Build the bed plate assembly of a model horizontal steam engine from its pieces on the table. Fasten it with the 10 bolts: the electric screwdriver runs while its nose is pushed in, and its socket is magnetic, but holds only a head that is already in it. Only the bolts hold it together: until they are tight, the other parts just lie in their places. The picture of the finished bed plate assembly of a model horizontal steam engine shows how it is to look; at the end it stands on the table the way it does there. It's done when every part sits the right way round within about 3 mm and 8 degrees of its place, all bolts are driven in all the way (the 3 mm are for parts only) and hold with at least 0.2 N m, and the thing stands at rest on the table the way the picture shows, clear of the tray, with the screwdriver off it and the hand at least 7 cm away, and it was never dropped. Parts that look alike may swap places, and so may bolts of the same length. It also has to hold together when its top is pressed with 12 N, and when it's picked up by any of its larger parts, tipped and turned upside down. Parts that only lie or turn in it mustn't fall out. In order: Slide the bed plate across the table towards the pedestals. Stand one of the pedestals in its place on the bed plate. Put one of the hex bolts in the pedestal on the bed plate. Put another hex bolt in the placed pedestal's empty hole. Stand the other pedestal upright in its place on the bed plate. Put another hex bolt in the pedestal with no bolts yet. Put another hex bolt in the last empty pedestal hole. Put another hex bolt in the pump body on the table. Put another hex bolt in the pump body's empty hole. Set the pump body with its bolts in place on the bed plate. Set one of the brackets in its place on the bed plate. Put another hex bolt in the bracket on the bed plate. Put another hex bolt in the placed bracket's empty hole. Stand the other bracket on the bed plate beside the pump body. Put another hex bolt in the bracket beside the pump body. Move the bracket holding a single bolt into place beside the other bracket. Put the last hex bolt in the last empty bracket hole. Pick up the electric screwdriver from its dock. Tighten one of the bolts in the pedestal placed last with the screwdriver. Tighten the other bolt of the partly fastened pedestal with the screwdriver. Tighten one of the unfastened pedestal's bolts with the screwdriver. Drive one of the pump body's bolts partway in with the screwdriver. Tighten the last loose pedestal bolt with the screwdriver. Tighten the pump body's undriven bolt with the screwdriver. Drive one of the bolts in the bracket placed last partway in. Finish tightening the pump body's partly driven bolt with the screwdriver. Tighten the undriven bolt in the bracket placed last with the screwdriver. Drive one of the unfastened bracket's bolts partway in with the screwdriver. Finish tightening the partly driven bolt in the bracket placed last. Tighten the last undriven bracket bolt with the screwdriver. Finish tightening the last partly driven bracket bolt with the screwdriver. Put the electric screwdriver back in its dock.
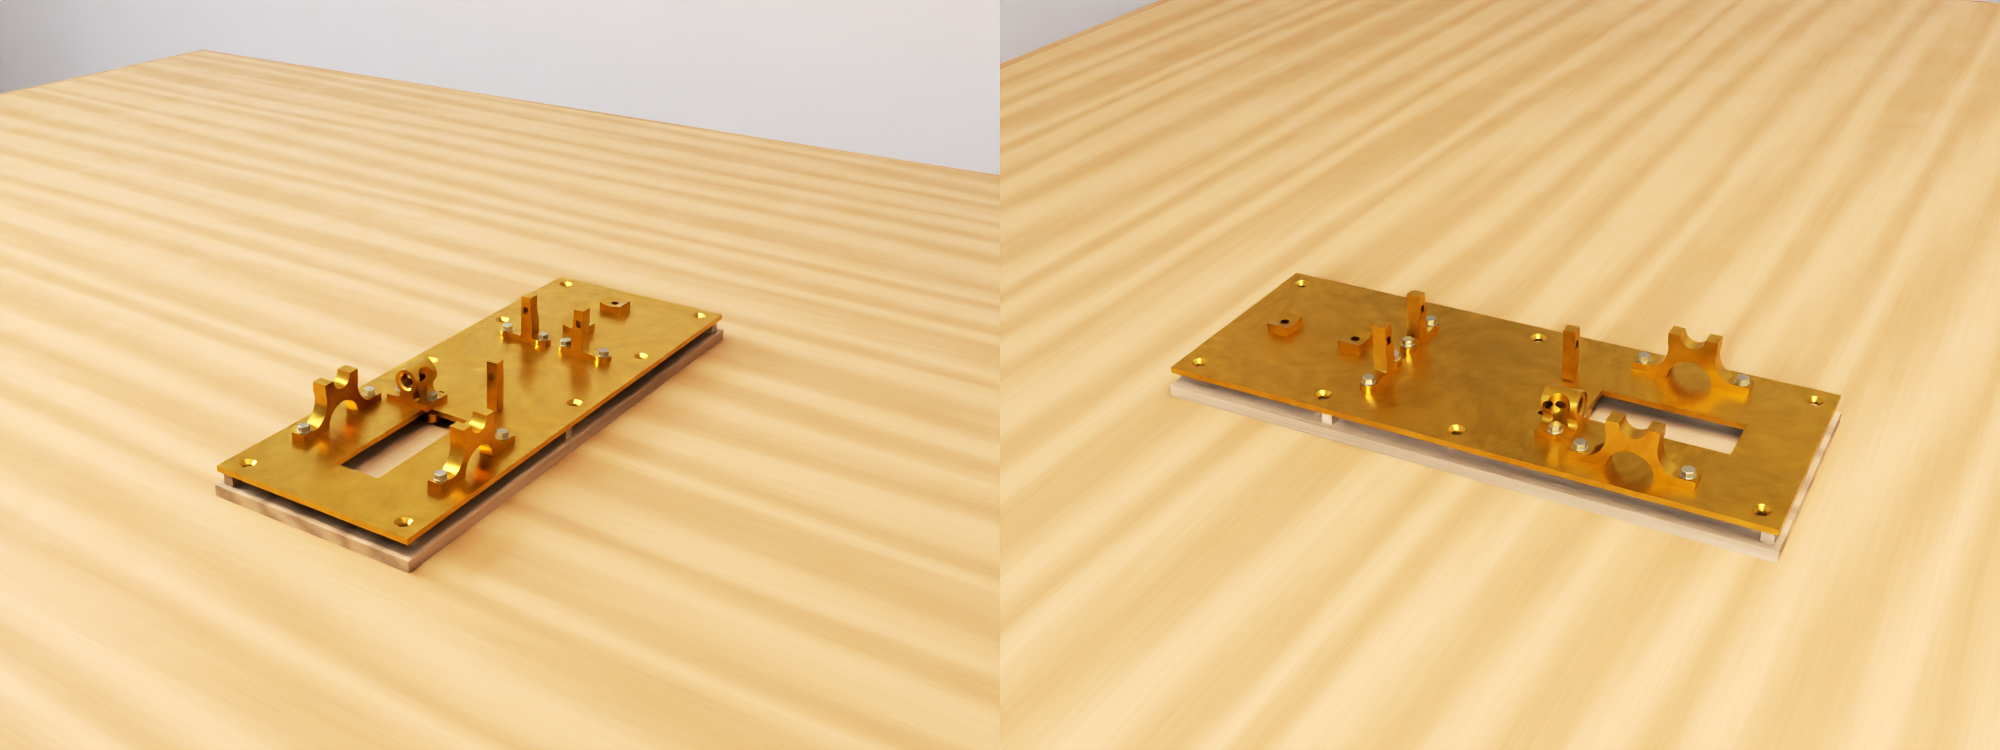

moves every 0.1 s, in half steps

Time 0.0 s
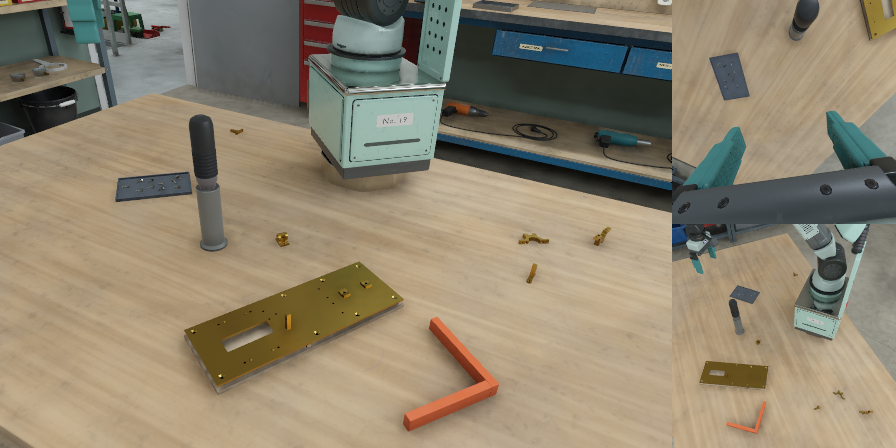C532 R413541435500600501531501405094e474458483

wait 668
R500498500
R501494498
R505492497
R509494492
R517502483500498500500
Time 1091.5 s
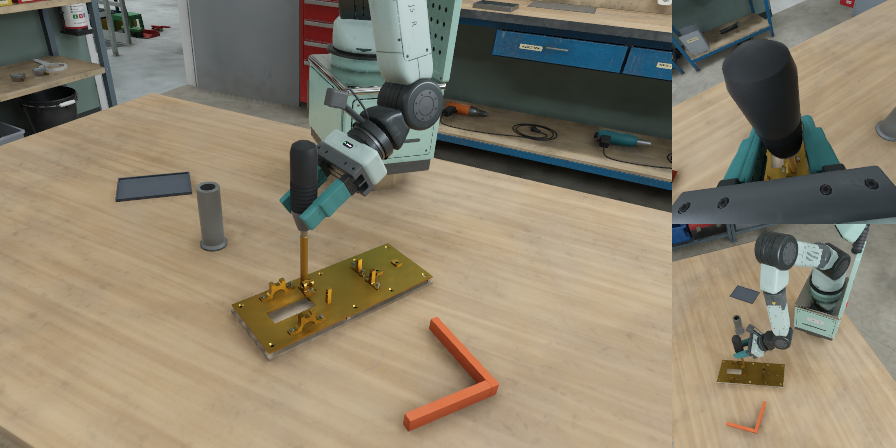C532 R487590396432554450440499580042e509480441

hold
hold
Re510502498
hold
hold
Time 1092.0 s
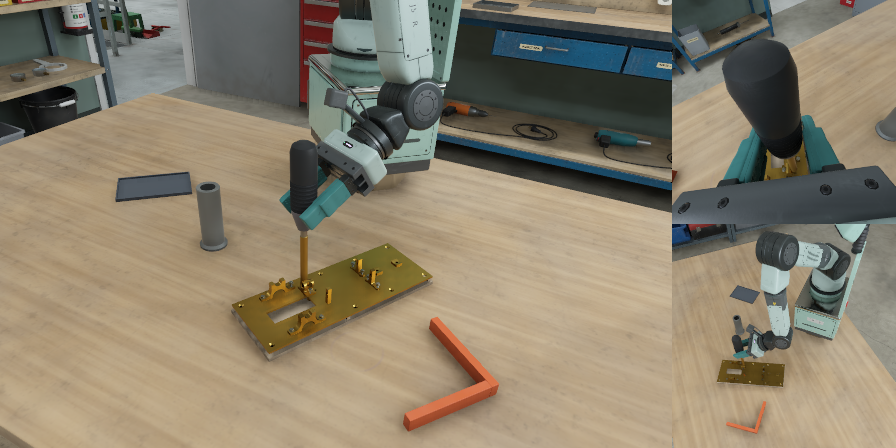C532 R487590396432554450440499580042e510480441

hold
R497496500
R497492500
R499488502
R502488501
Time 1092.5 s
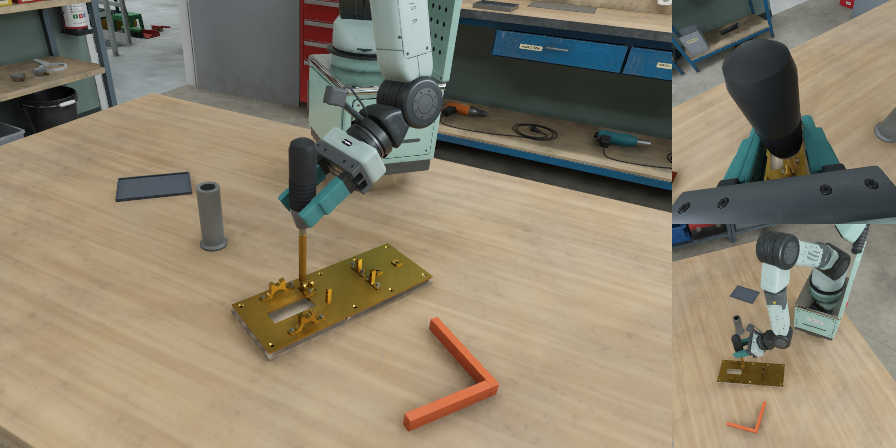C532 R487588396432554450440499580042e510479441

R500486500
R500486497
R501490496
R501494493
R502496491
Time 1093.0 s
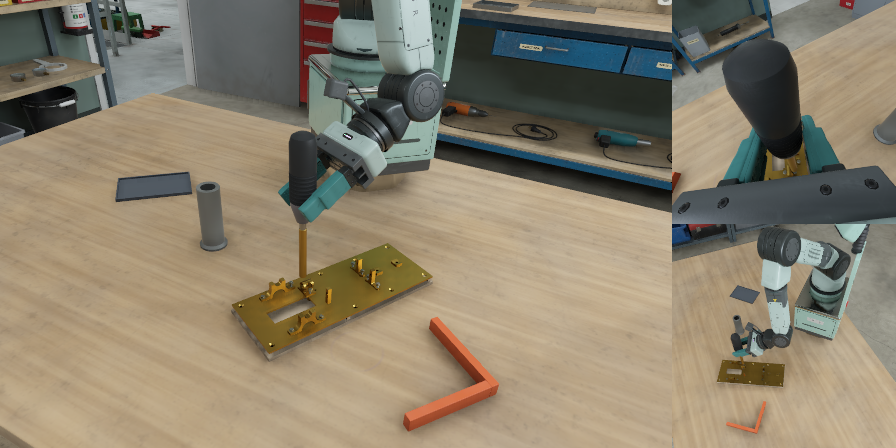C532 R487586395432554450440499580042e510477443

R501498493
R501500496
hold
hold
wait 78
R500498500500504500500
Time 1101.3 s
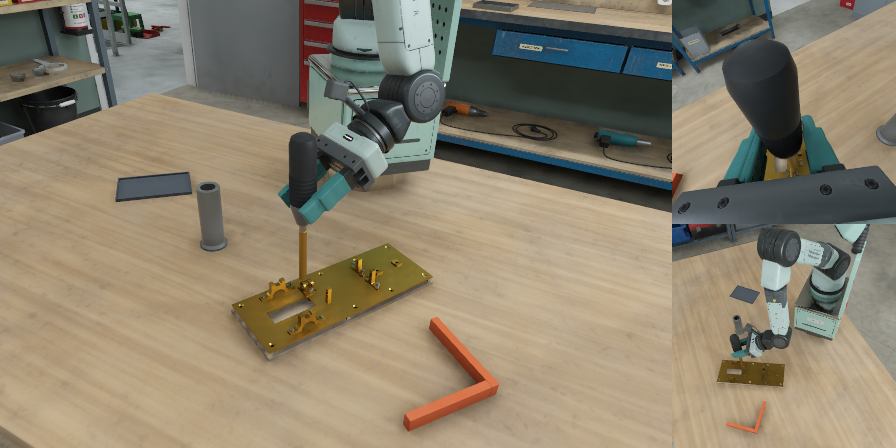C532 R487586394432554450440499580042e510477442

R500498500500508500500
R500498503500514500500
R500498503500518500500
R497498503500522500500
R497498503499524502500
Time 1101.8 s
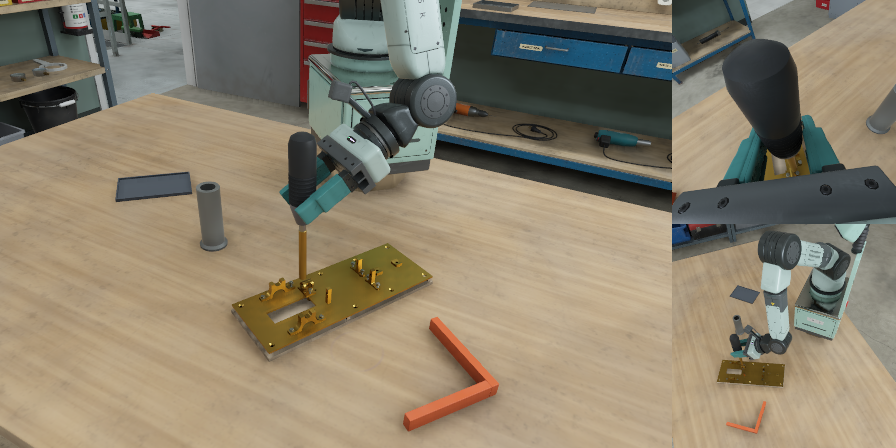C532 R487586395425554462454499589042e511479441

R497498503499524502500
R500498503500522500500
R500498503500516500500
R502498501500510500500
R500498500500506500500
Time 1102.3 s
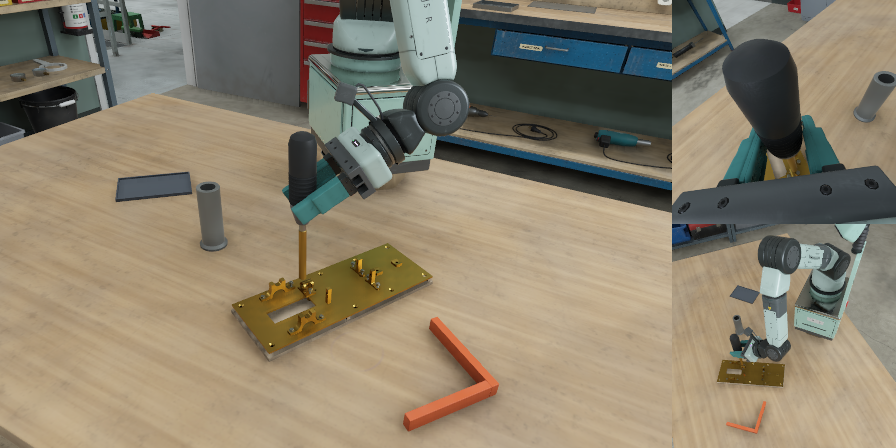C532 R487586395420554474468499595042e513481440

hold
hold
hold
Re510498501
hold
R500498500
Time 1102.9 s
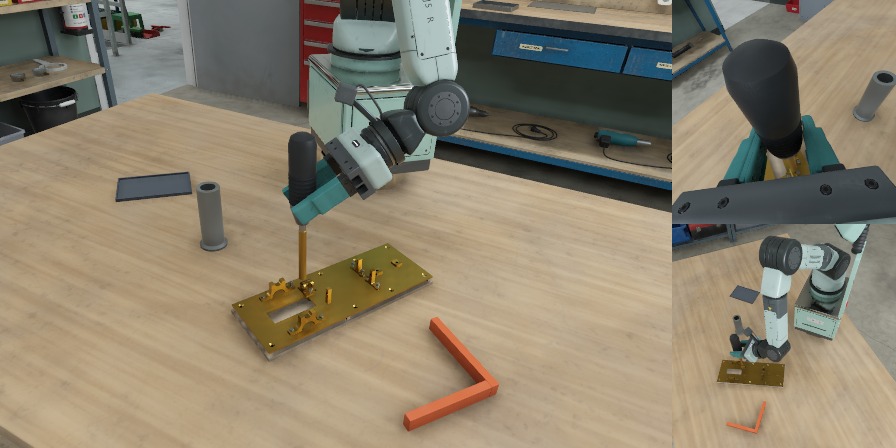C532 R486586395420554474469499595042e514481440

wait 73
R500498503
R501498506
R501498511
R501498514
R501498511
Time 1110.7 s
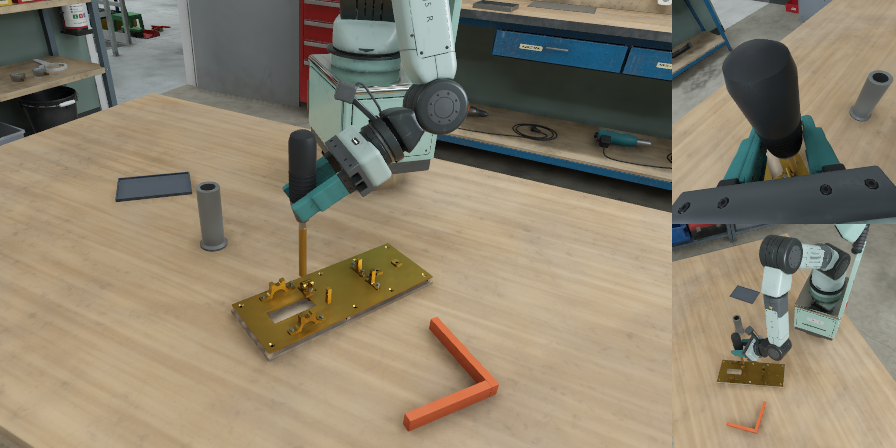C532 R486586398420554474469499595042e514480440

R502502504
R502506501
R500508500
R500506500
R500506500
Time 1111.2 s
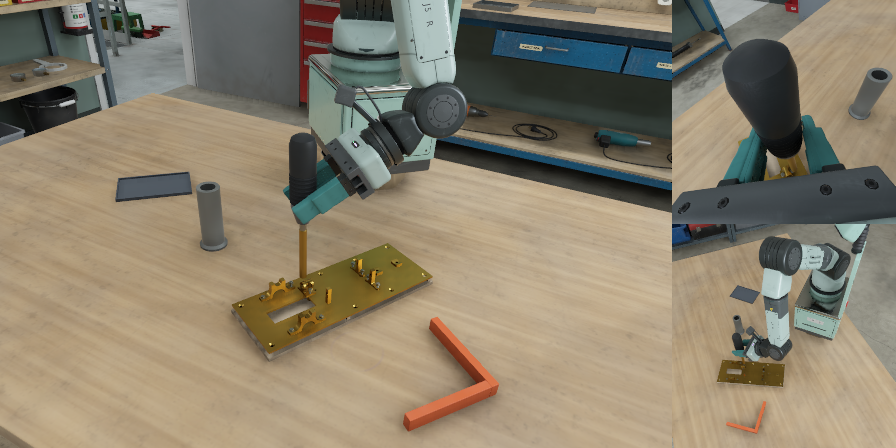C532 R487588398420554474469499595042e514481439

R500506500
R500504500
R500504500
R500504500
R502504501
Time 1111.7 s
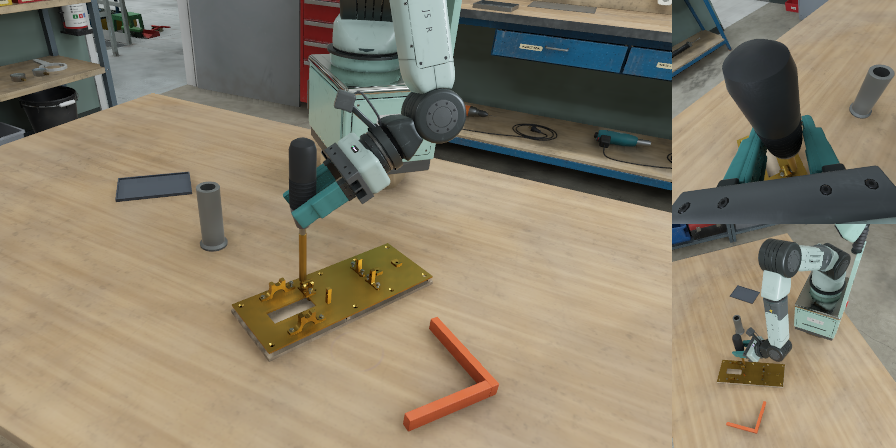C532 R486589398420554474469499595042e514483438

hold
R500502500
R498502499
R497502497
hold
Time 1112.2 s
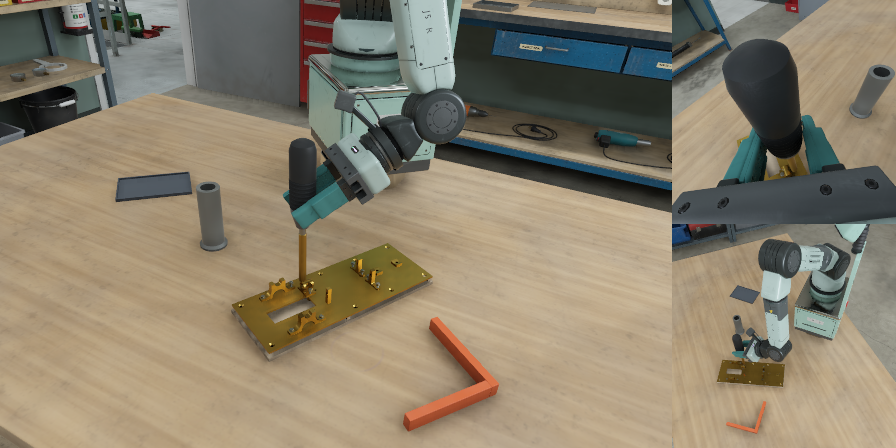C532 R486589398420554474469499595042e514483438

R497502497
hold
hold
hold
R499500502
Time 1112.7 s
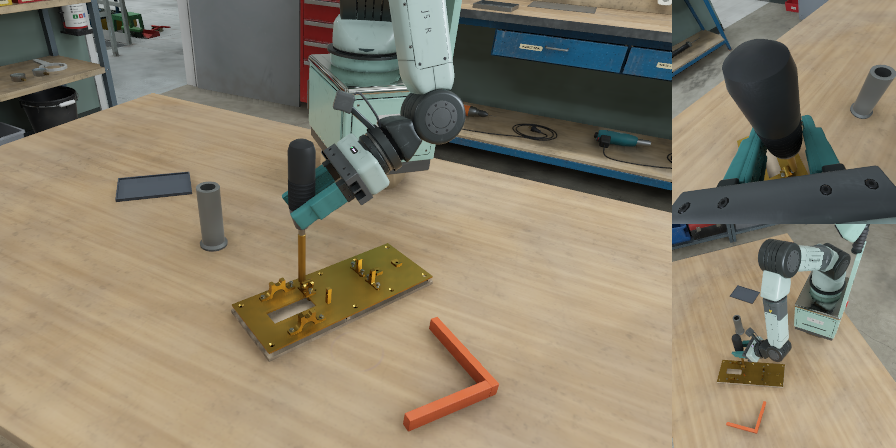C532 R486589398420554474469499595042e514483438

R499496502
R500494500
R498490499
R500488500
R500488500
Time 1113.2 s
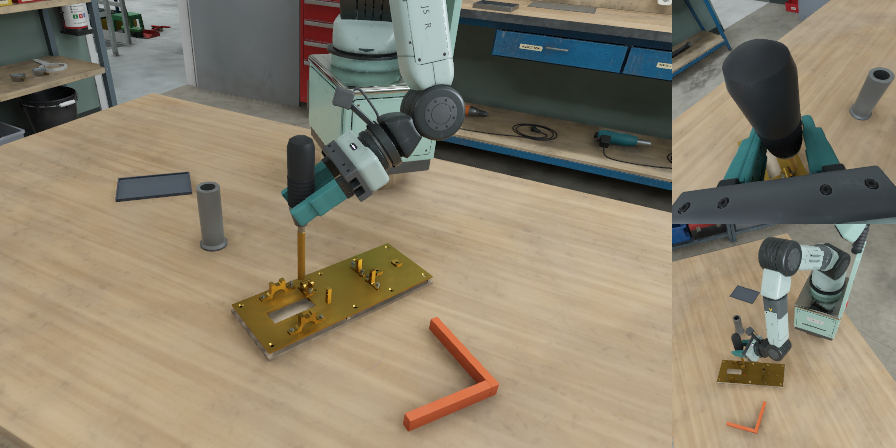C532 R486588398420554474469499595042e514481439

R501488498
R501490496
R501492493
R501494490
R501498490
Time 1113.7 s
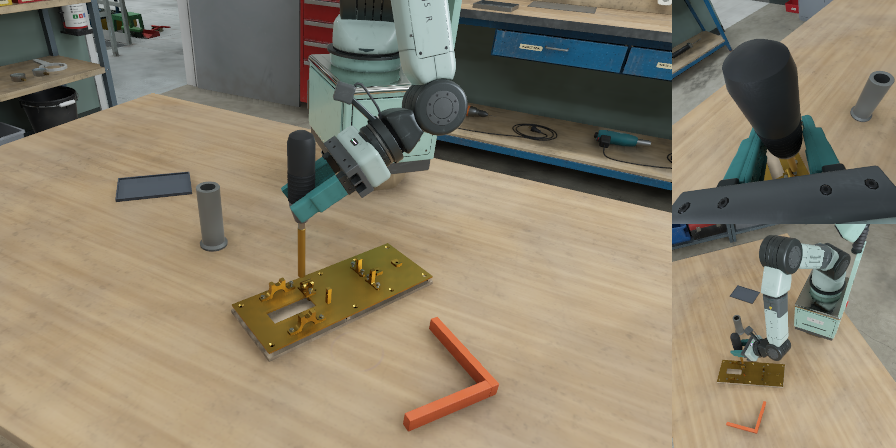C532 R486586396420554474469499595042e514480440

R499500492
R499498494
hold
hold
hold
hold
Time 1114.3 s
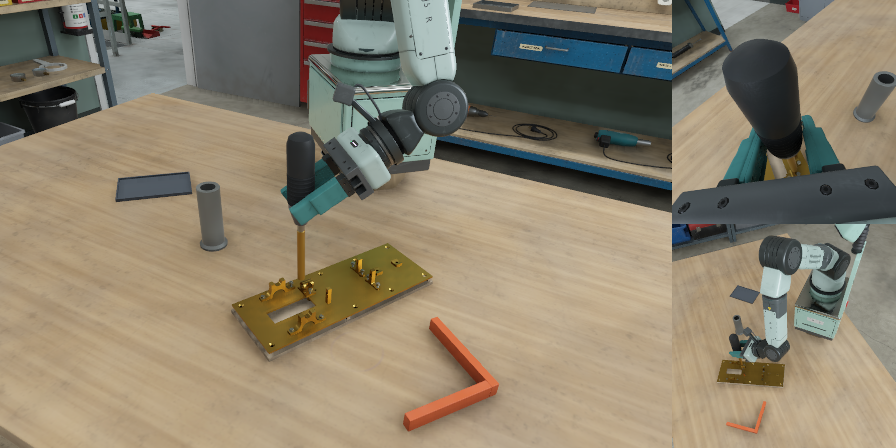C532 R486586395420554474469499595042e513481440

Re536494504
hold
hold
hold
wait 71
R502498504
